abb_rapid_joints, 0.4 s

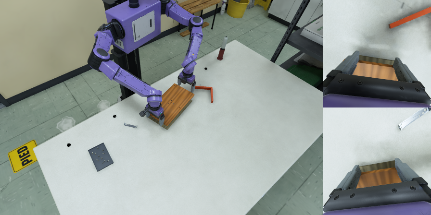R joints 109 49 44 84 -54 -72 -48, 550 -352 66, -1 -2 -100, -100 -8 1, 94. L joints 82 9 82 73 -66 -96 8, 526 -15 66, 0 2 -100, 100 8 0, 94. Torso joints 731. Base. Camera 1044 -839 1088, -41 45 -79, 74 67 0
T_ROB_R: MoveAbsJ [108.7,48.9,43.8,84.4,-53.7,-71.9,-48.3], vmax, fine, tool0;
T_ROB_R: g_MoveTo 94.0;
T_ROB_L: MoveAbsJ [81.9,9.1,82.4,72.5,-66.5,-96.0,8.1], vmax, fine, tool0;
T_ROB_L: g_MoveTo 94.0;
Set_torso [731.2];
Set_base [0.0,0.0,0.0];

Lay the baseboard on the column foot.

T_ROB_R: MoveAbsJ [108.1,48.7,44.2,84.6,-53.4,-70.9,-49.1], vmax, fine, tool0;
T_ROB_L: MoveAbsJ [81.1,8.8,82.9,72.4,-67.4,-94.7,8.5], vmax, fine, tool0;
